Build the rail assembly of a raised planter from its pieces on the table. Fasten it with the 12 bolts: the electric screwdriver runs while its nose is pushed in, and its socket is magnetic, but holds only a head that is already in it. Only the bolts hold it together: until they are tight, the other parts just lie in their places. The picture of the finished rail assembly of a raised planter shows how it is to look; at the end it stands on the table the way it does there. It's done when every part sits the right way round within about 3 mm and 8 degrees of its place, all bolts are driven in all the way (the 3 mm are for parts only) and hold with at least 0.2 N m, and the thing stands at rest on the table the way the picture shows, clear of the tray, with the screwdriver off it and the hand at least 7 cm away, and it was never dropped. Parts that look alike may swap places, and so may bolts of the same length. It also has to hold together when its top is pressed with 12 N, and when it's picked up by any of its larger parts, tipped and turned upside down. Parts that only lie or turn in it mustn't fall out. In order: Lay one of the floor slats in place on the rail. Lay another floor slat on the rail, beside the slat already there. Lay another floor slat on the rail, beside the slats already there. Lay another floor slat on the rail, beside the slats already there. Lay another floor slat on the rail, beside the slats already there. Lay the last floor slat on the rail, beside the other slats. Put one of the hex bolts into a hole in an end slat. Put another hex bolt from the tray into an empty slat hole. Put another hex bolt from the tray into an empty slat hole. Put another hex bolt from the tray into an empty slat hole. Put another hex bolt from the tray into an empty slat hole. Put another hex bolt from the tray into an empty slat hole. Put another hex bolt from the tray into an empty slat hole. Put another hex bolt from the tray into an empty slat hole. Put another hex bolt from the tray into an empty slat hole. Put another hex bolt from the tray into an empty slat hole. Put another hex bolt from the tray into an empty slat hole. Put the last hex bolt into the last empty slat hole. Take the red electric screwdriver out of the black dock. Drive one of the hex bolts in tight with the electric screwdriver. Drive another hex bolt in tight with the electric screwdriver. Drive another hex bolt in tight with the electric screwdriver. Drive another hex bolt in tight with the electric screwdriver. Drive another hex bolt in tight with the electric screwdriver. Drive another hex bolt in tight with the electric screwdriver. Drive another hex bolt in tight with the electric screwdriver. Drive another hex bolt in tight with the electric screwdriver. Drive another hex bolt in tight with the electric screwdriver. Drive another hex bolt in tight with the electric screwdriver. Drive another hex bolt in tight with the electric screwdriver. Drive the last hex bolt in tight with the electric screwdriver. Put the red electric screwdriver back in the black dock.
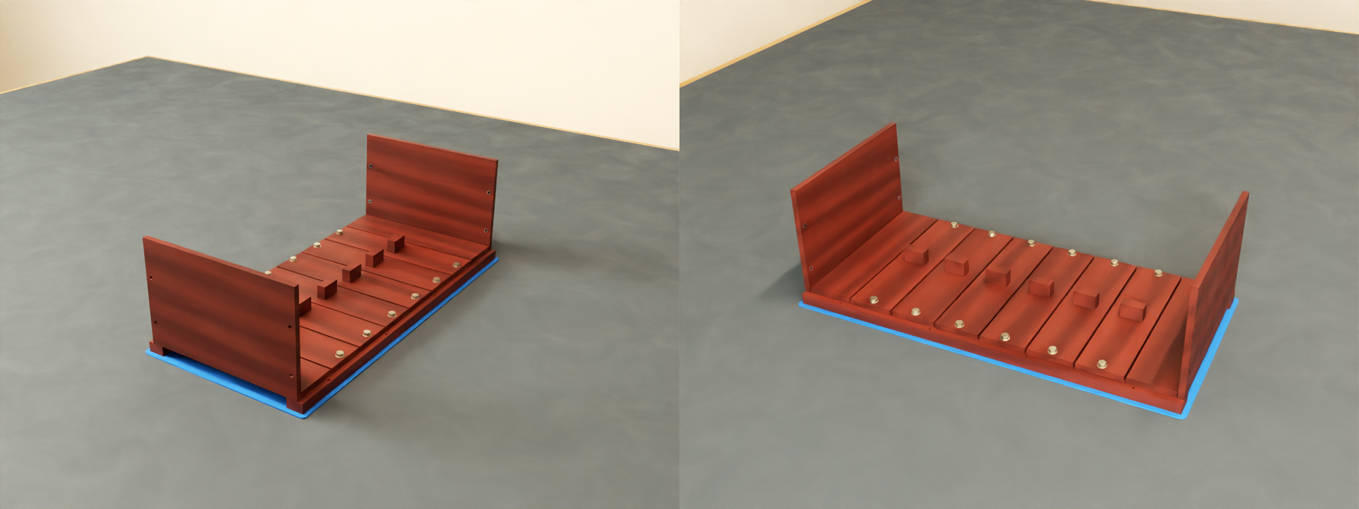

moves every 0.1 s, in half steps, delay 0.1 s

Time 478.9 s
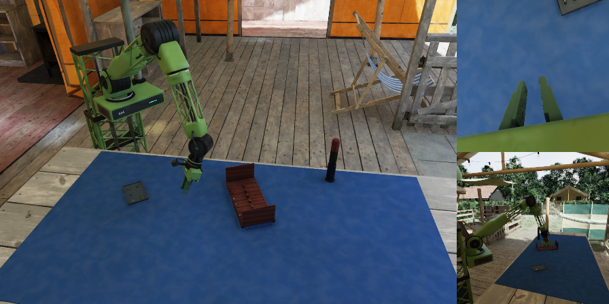C534 R437759552457588481462501592024e429601604

R397506532488494533500
R397510530486494532500
R397512528486496530500
R397514530486496530500
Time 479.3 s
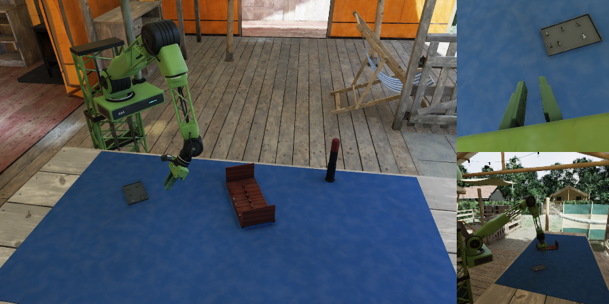C534 R415760559440574470457501590024e430604603

R401520529486494530500
R414528527488494527500
R428530523489496523500
R445532519492498517500
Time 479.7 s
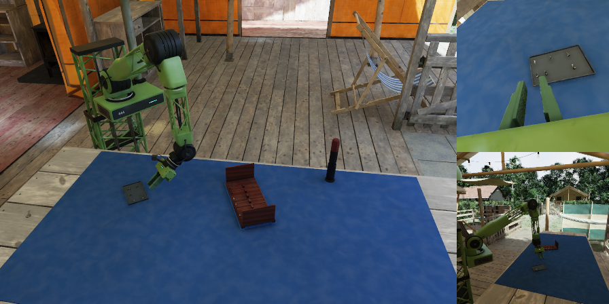C534 R396765565428558462454501589024e432615597

R462530511494498513500
R477524503495498509500
R490518501
hold
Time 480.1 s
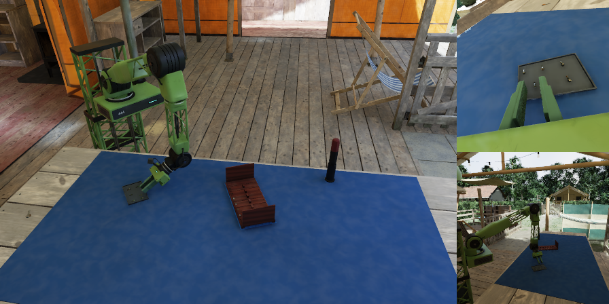C534 R388771567424550458452501588024e434624594

hold
hold
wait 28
R498502500500500502488
R493506495
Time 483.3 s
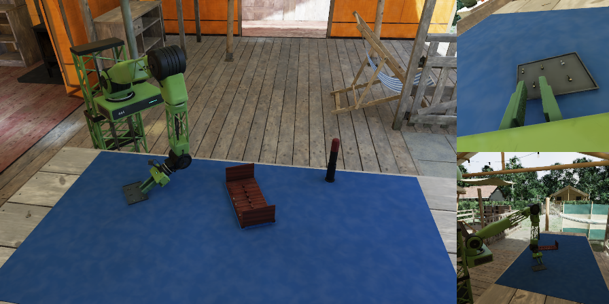C534 R388772567424549458452501588021e435625593

R487510490
R487512490
R491512495
R496512497500498500500
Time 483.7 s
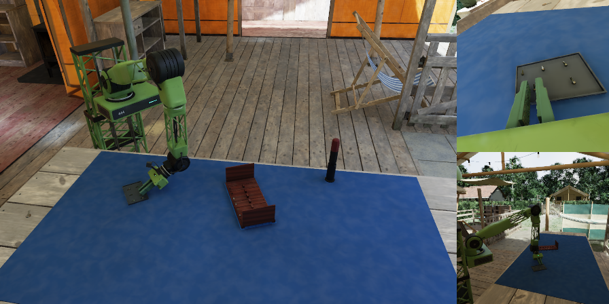C534 R386775565424549458452501588012e433627591

R500512498
R500510500
R500506500500500500488
hold
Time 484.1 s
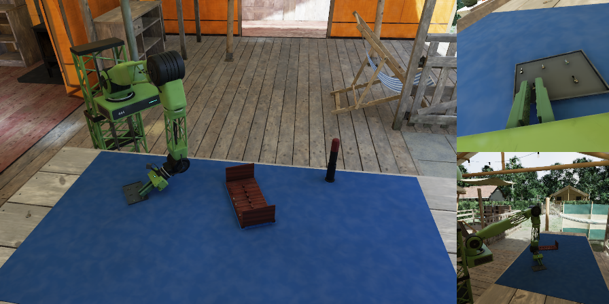C534 R386776565424549457451501587012e433629590

hold
R500500500
R500504500
hold
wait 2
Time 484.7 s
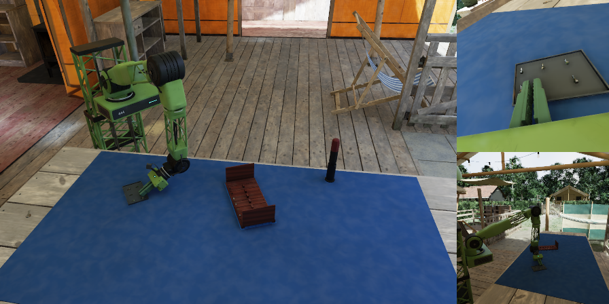C534 R386776565424548457451501587006e434629590

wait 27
R500498500500502498500
R504488501501502496500
R515472496503504492500
R534460490508508489500
R554458487510512483500
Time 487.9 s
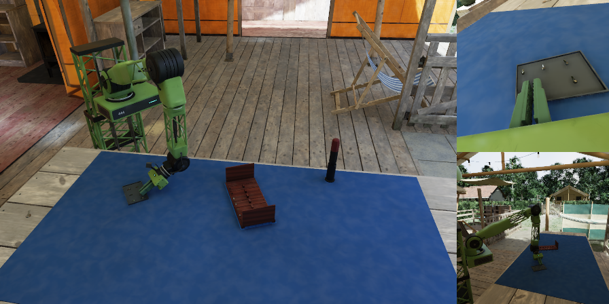C534 R388772564425552460454501589006e431621593

R579462486509514477500
R595466487509514475500
R599472483511514475500
R602478479512516473500
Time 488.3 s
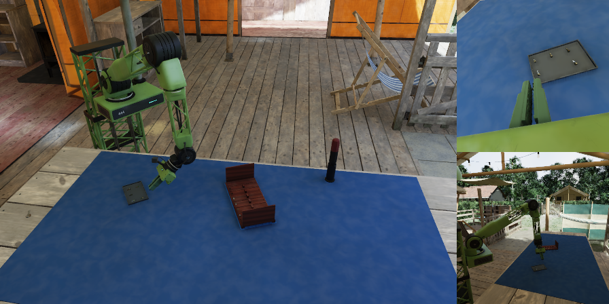C534 R408763561432568473464501593006e431608600

R604482480510516473500
R608484480508516473500
R608486478508514473500
R608488476508514473500
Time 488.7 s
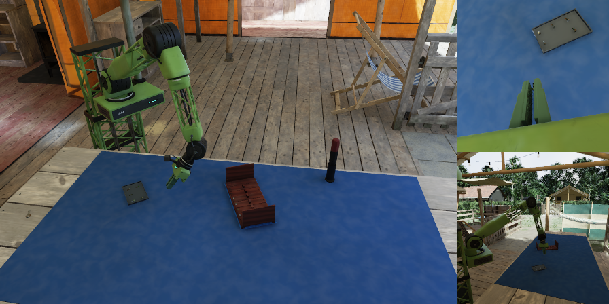C534 R429759557443580484475501597006e431604604

R608492478506516473500
R612496479506516473500
R618498478504516470500
R620498480504516470500
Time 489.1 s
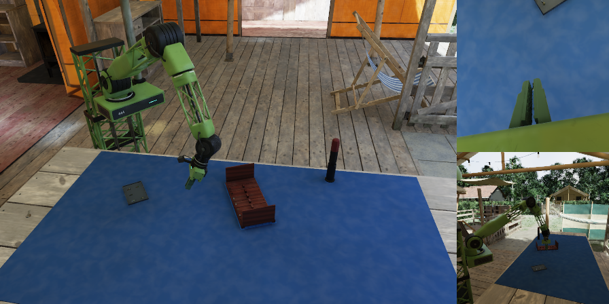C534 R453757552458591494486500599006e434606605

R617496484502514472500
R613498483502514472500
R607502482502516470500
R606506480500516470500
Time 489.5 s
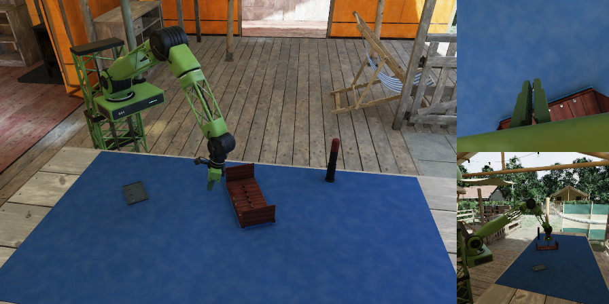C534 R478756548478598499497500600006e438611605

R610506481500516472500
R612506481500516472500
R614512477498516471500
R612518475496516471500
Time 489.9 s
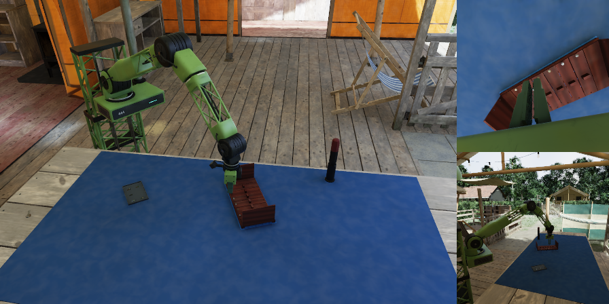C534 R502756543498600500509500600006e443618605

R608522474496516471500
R602526477496516471500
R597532481496514473500
R585540485495512477500
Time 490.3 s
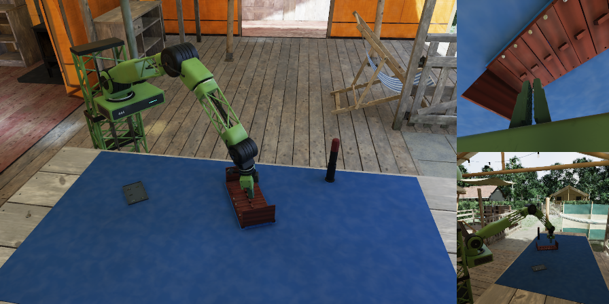C534 R527761538520598496522500598006e449630604

R564542489494510481500
R542540491496508485500
R521534495497506490500
R506526499
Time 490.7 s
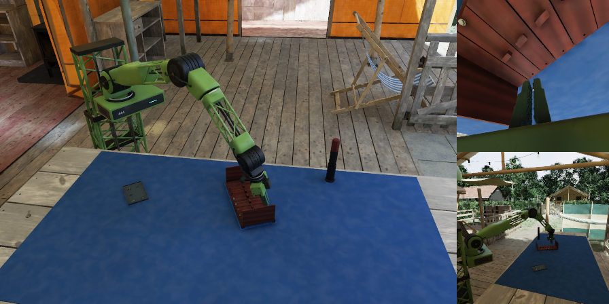C534 R538769536531595492528500596006e452639603

hold
hold
R500502500
hold
hold
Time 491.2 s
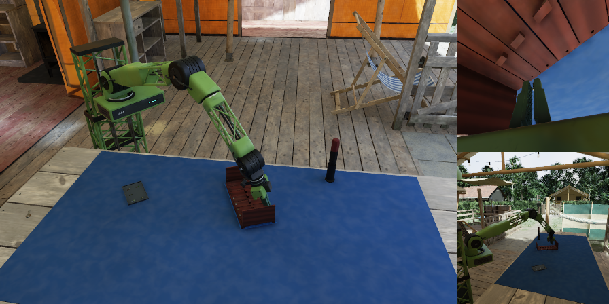C534 R538771536531595491528500596006e453639603

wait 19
R500504500
R498514500
R496524499
R498520500
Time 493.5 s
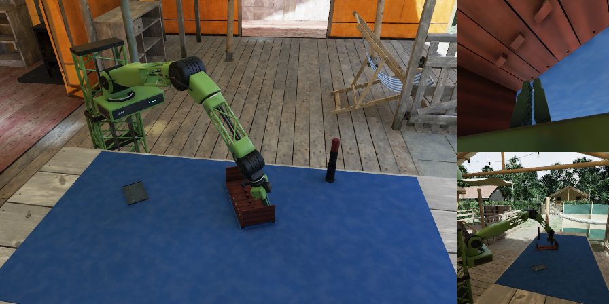C534 R538773536531595491528500596006e453641603

R500512500
R500506500
R500506500
hold
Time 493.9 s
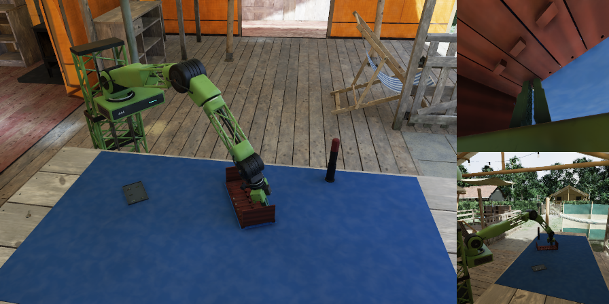C534 R537775536531595491528500596006e453643602

hold
hold
hold
hold
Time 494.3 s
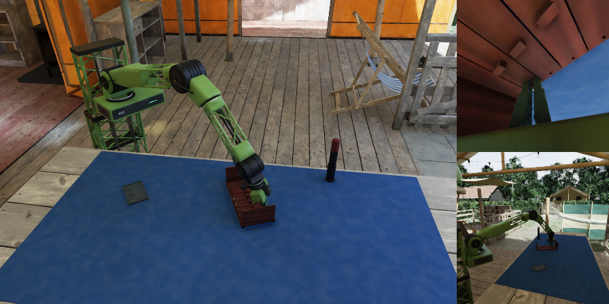C534 R537776536531595491528500596006e453643602

hold
hold
hold
hold
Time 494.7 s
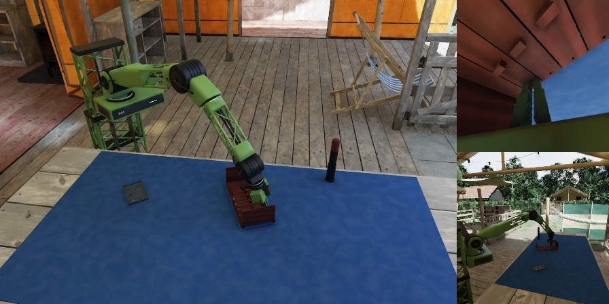C534 R537776536531595491528500596006e453643602

hold
hold
hold
hold
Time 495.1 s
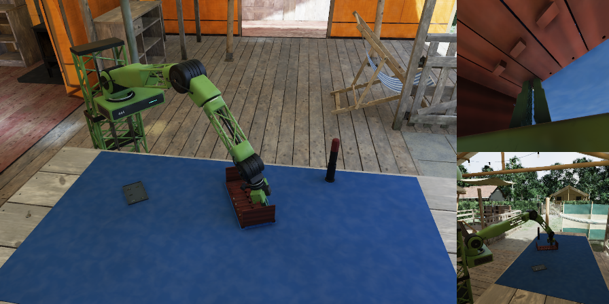C534 R537776536531595491528500596006e453643602

hold
hold
hold
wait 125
R500498500500500500514
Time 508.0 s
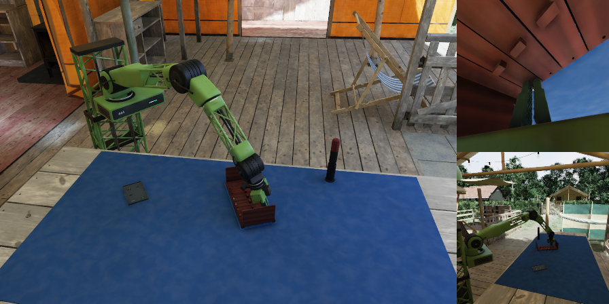C534 R537776536531595491528500596006e453643602

R500498500500500500505
hold
hold
R498496500
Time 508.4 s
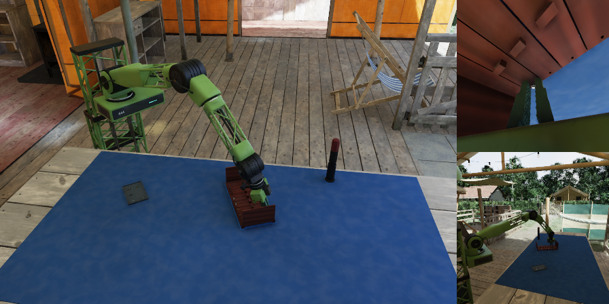C534 R537775536531595491528500596011e453643602

R494486501500498502500
R483472506501496506500
R462460511504492513500
R437454518506488519513
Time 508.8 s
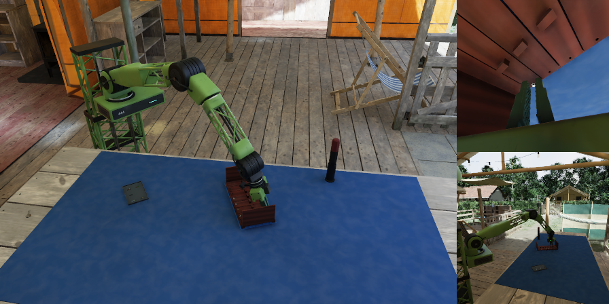C534 R535771537528596493526500597011e451637603

R414456527505486525500
R399462533504486527500
R391470532504484527500
R389476527504484529500
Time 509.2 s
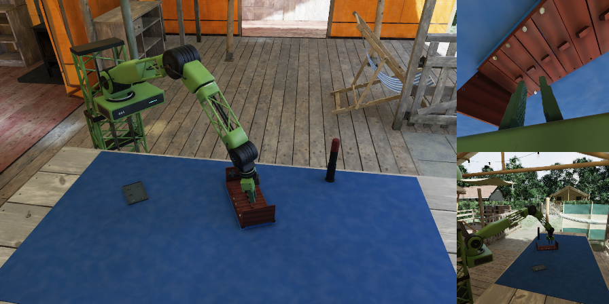C534 R516762542512599498516500599024e445622605

R388482525504484529500
R388486525502484529500
R385488527502486529500
R385488533502486529500
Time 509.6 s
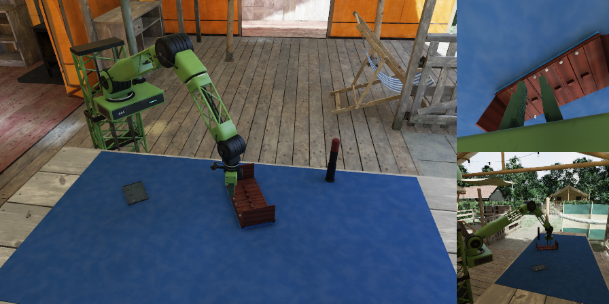C534 R488758549490599500503500600024e439612606

R383492533500484528500
R383496533498484528500
R385498533498486528500
R387496533498486528500
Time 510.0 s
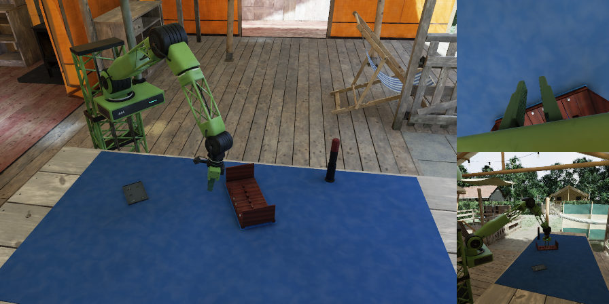C534 R466757555473596497492501600024e435604607

R387498531496484528500
R387500531496484528500
R387500529496486528500
R387502529495486525500
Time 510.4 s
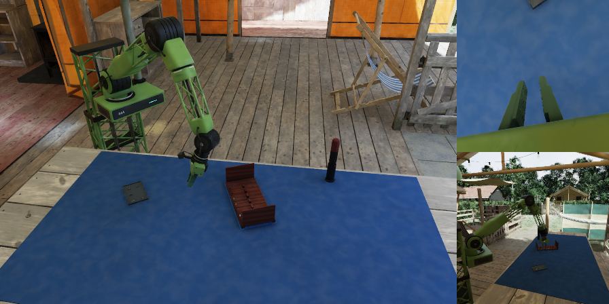C534 R442757562456589491481501598024e431599608

R389502531495486525500
R393502532495486525500
R395506530493486525500
R395510530491486525500
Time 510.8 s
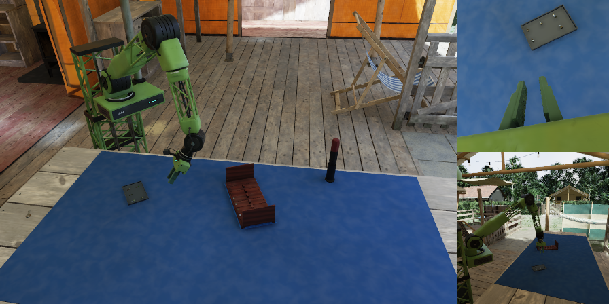C534 R416758569441578480469501595024e429598607

R395514528491486525500
R396518526491486525500
R394522524491486525500
R398524523491486523500
